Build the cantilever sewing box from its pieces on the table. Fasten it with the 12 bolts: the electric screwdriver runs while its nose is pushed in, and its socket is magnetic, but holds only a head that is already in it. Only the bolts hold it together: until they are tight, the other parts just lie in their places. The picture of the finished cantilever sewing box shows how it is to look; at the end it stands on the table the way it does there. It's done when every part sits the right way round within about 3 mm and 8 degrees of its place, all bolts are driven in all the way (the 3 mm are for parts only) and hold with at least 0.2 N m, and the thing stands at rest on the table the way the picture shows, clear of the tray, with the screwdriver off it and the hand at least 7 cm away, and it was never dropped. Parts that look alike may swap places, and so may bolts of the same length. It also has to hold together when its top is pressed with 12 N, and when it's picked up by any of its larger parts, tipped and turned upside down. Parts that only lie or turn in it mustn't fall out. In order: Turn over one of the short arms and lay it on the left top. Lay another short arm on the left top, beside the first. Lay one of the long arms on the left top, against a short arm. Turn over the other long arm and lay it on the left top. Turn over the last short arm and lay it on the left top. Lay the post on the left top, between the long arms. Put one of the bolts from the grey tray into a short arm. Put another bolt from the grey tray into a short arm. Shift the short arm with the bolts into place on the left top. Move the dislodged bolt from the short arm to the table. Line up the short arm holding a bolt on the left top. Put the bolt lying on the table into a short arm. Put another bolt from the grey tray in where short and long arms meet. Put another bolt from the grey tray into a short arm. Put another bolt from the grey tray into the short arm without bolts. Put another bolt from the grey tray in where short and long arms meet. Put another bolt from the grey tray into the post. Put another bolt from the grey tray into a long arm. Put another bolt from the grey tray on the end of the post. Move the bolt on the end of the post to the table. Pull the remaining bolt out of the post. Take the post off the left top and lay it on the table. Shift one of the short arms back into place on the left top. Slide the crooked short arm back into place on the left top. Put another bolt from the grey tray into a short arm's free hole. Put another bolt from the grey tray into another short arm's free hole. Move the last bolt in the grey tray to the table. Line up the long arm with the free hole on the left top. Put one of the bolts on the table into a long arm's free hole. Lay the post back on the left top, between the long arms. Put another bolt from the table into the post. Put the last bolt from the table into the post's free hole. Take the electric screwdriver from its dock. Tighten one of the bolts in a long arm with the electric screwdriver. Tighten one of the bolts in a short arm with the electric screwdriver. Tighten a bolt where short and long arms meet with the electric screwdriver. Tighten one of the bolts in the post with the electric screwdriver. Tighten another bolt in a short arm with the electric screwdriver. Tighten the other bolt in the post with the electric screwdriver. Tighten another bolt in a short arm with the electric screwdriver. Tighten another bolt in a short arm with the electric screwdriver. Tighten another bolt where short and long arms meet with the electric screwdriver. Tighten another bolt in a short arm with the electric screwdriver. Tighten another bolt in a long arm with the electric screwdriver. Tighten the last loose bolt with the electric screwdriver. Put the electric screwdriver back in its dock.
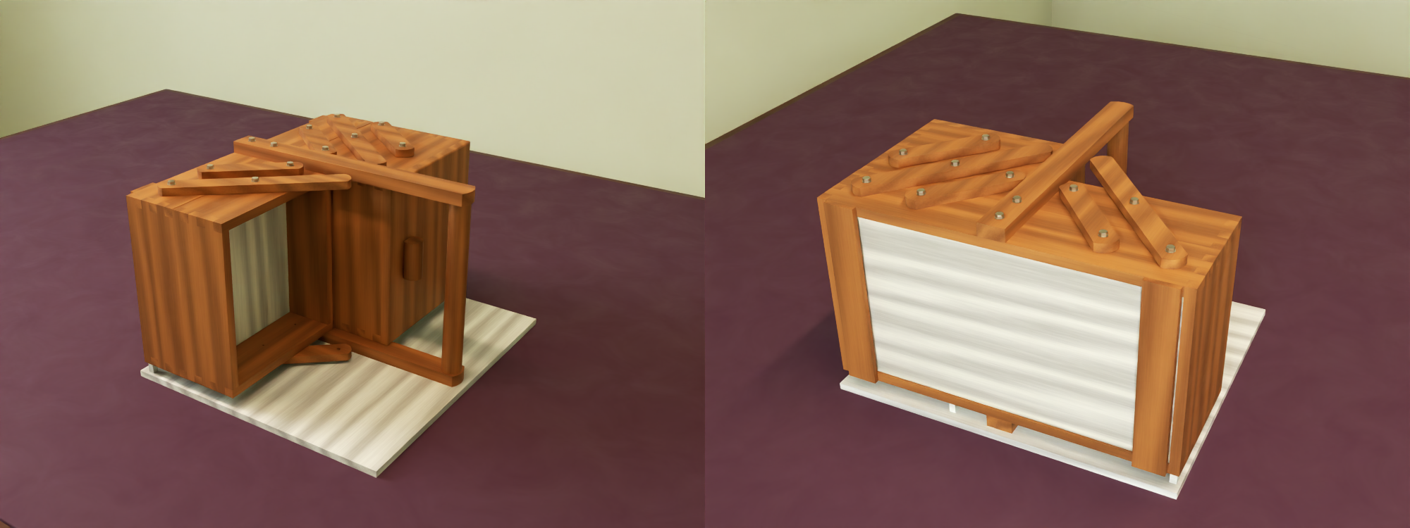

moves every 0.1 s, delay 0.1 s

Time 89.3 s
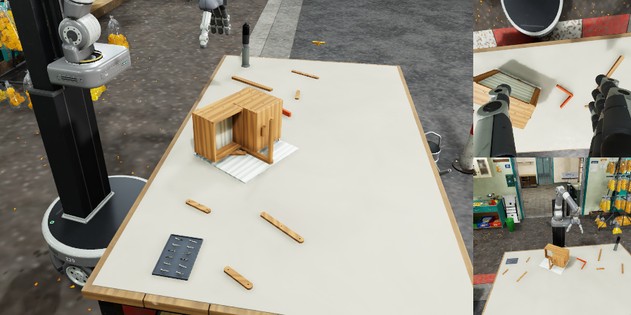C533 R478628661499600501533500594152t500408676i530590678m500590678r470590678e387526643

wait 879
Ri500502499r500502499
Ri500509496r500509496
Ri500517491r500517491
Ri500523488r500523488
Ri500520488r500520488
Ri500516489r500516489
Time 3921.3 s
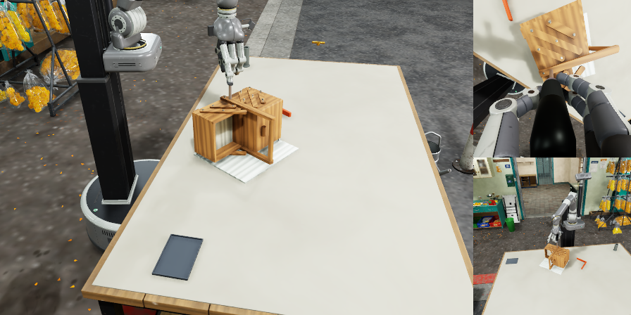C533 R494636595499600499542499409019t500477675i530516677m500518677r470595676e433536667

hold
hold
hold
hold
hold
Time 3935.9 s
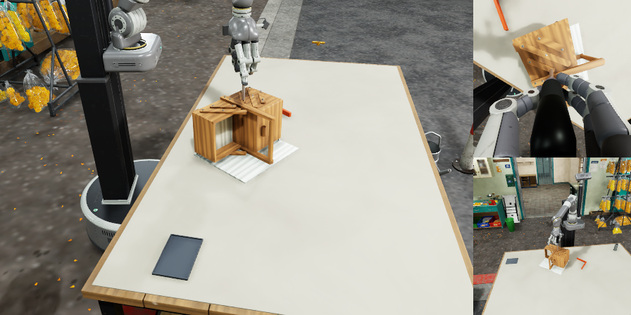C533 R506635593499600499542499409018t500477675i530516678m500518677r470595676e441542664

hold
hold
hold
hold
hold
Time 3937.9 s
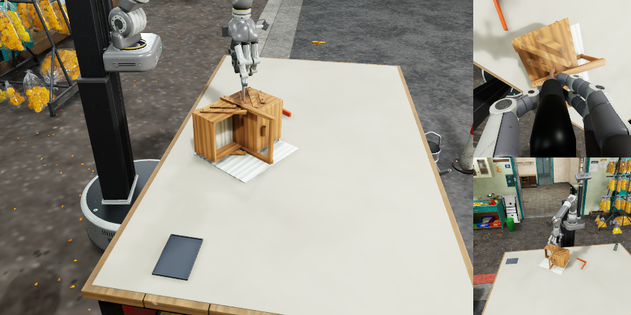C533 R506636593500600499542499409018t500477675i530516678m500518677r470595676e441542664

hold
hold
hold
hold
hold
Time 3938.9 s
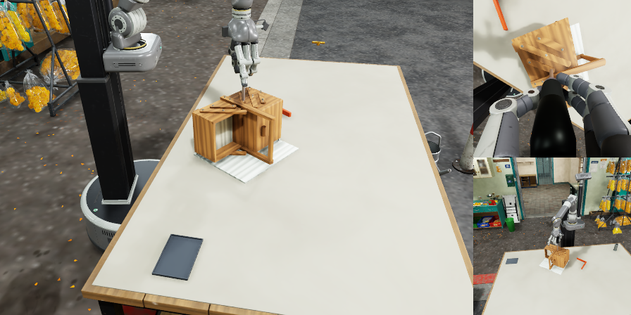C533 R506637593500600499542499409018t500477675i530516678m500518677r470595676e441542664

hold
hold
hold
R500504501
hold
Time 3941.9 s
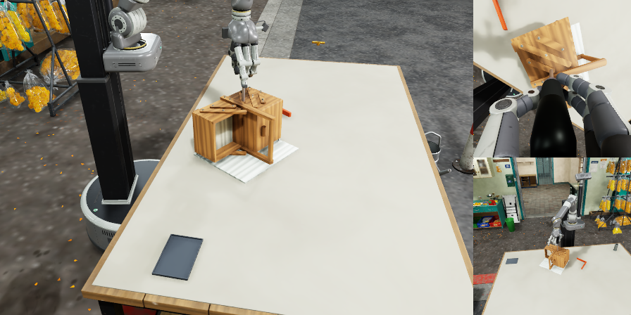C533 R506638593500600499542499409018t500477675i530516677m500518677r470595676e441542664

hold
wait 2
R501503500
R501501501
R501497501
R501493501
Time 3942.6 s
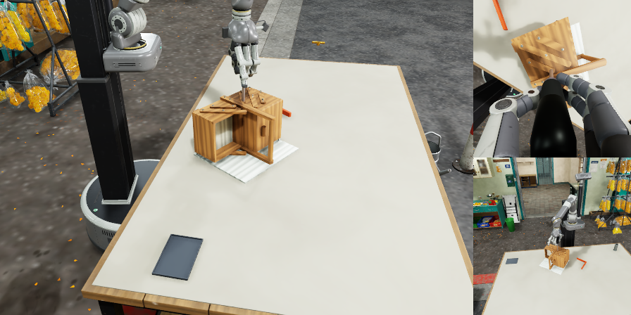C533 R506637593499600499542499409018t500477675i530516678m500518677r470595676e441542664

R500489501
R499484503
R497485507
R497490514
R496494522
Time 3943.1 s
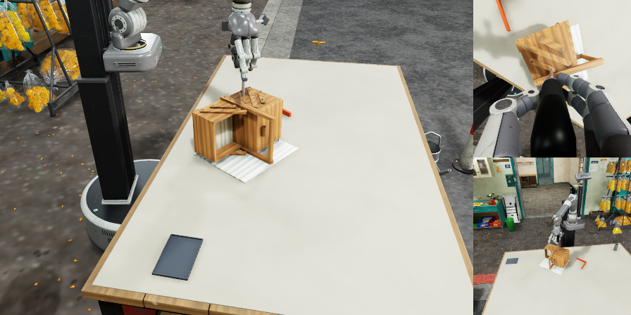C533 R505632595499600499542499409018t500477675i530516678m500518677r470595676e439540665

R495497528
R494500528
R494502523500500500500
R496502515
R498502508500500500500
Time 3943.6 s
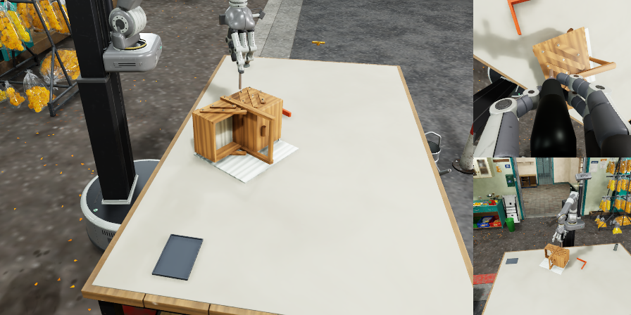C533 R503631608499600498542499409018t500477675i530516678m500518677r470595676e432535673

hold
hold
hold
hold
hold
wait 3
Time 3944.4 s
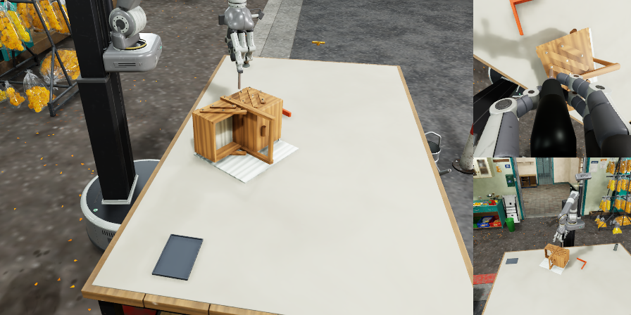C533 R502632610499600498542499409018t500477675i530516678m500518677r470595676e431534674

hold
hold
hold
hold
hold
hold
Ri500482492
hold
Rt500522491
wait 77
R503500501
R506502502
R506503502
R502503501
R500502500
R499501500
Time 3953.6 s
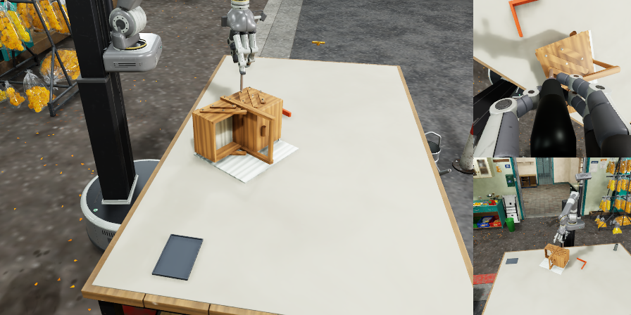C533 R504634610499600498542499409018t500477675i530516678m500518677r470595676e433535673

R500501501
R499502501
hold
hold
hold
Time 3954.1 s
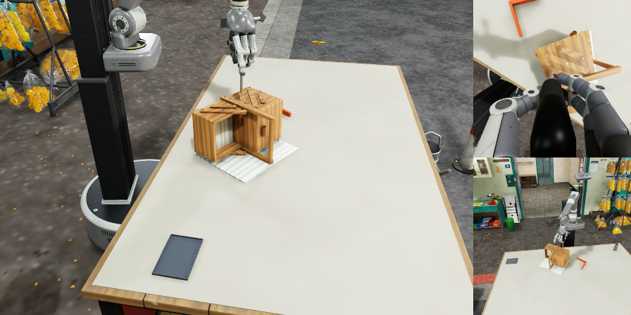C533 R504634610500600498542498409018t500477675i530516678m500518677r470595676e433535673

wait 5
R500503500
R500504500
hold
R499504500
hold
R500504501
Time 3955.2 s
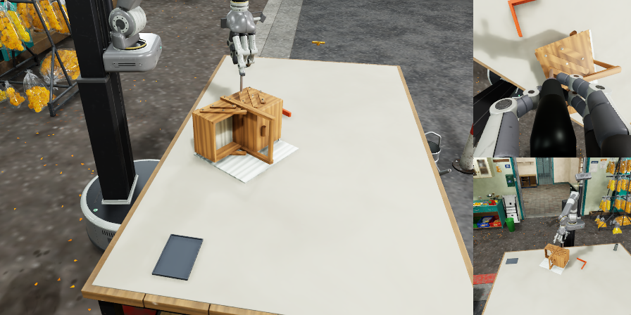C533 R504635610500600498542498409018t500477675i530516678m500518677r470595676e433535673

R501505501
hold
hold
hold
R500504500
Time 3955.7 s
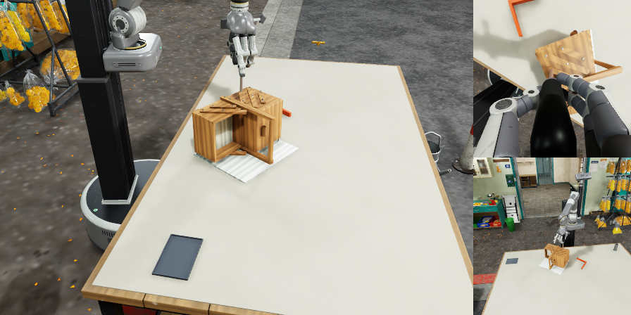C533 R504636610499600498542499409018t500477675i530516678m500518677r470595676e433535673

hold
R500504500
hold
R500504500
hold
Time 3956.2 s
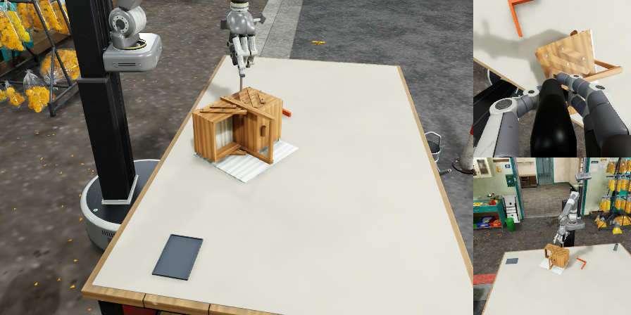C533 R504636610499600498542499409018t500477675i530516678m500518677r470595676e433535673

R500504501
hold
R500504500
R500504500
hold
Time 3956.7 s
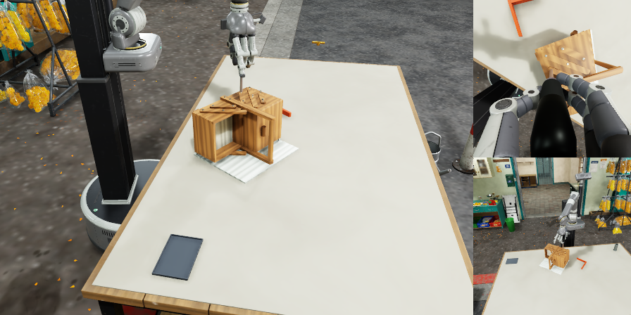C533 R504636610499600498542499409018t500477675i530516678m500518677r470595676e433535673

R500505500
hold
hold
hold
hold
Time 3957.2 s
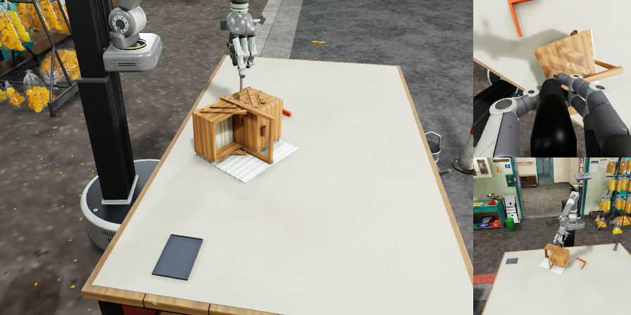C533 R504636610499600498542499409018t500477675i530516678m500518677r470595676e434535673

hold
R500505501
hold
hold
hold
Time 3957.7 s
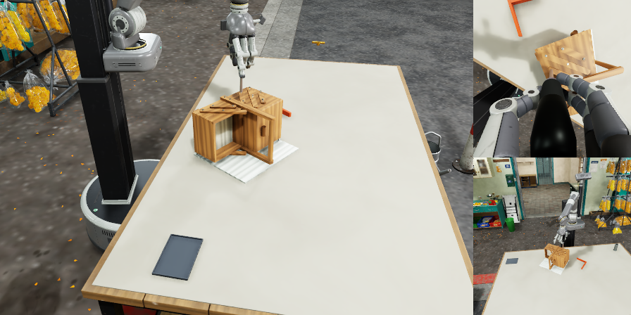C533 R504637610500600498542499409018t500477675i530516678m500518677r470595676e433535673

hold
hold
R500505500
hold
hold
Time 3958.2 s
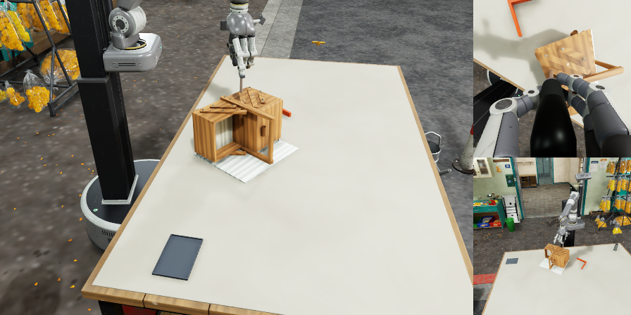C533 R504637610500600498542498409018t500477675i530516678m500518677r470595676e433535673

hold
hold
R501505500
hold
hold
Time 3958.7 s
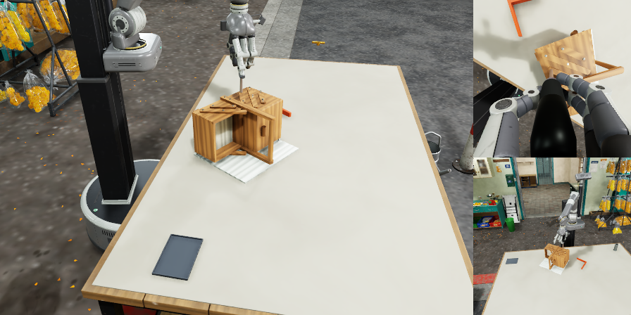C533 R504637610500600498542498409018t500477675i530516678m500518677r470595676e434535673

hold
hold
hold
hold
R500505501
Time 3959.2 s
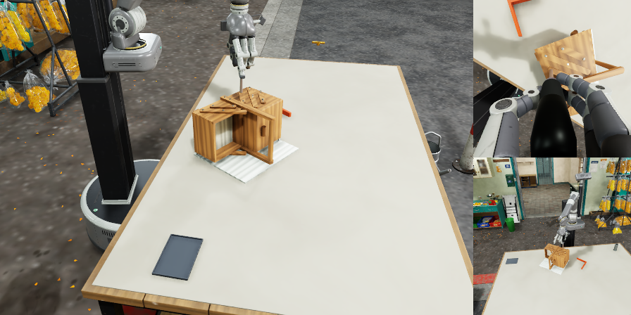C533 R504637610499600498542499409018t500477675i530516678m500518677r470595676e434535673

hold
hold
hold
R500504500
hold
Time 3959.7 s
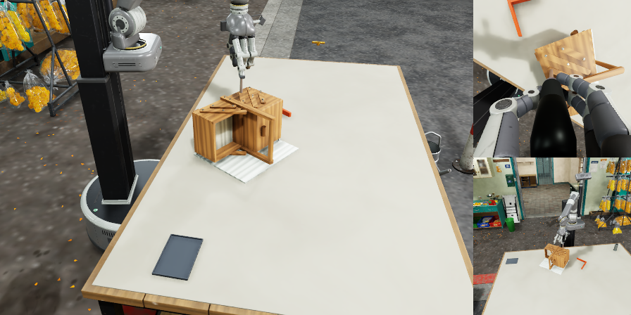C533 R504637610500600498542498409018t500477675i530516678m500518677r470595676e434535673

hold
hold
hold
R501505500
hold
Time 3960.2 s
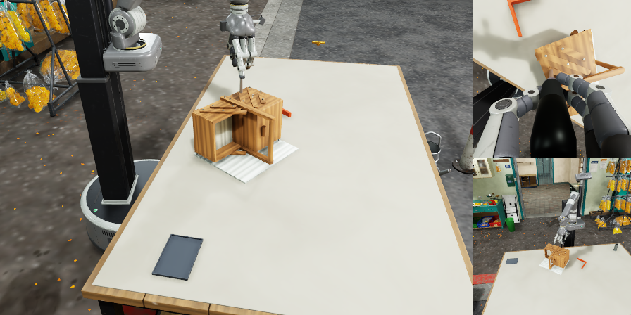C533 R504637610500600498542498409018t500477675i530516678m500518677r470595676e434535673

hold
hold
Rt500522490
hold
hold
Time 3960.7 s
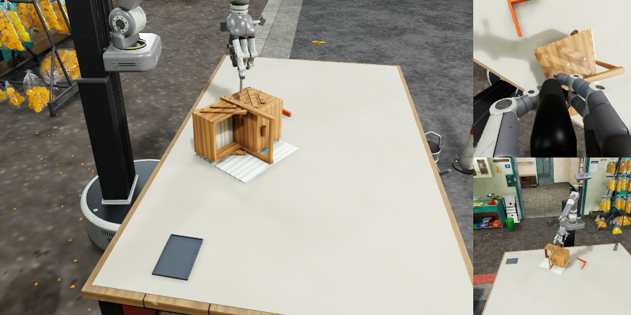C533 R504638610500600498542499409018t500477675i530516678m500518677r470595676e434536673

Ri500483493
hold
hold
R500505501
hold
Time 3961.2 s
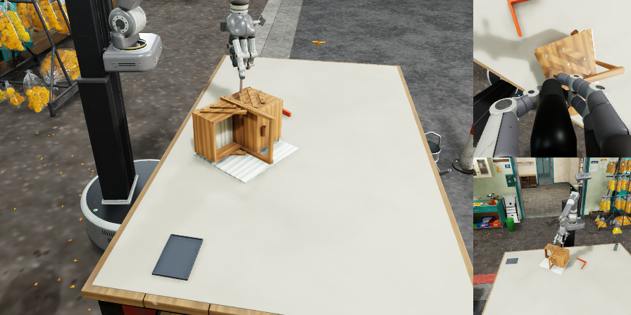C533 R504638610499600498542499409018t500477675i530516677m500518677r470595676e434536673

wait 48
Rt500522491
hold
hold
hold
hold
hold
hold
hold
hold
hold
hold
hold
hold
hold
hold
hold
hold
hold
R501504500
hold
R500502500
R500498500
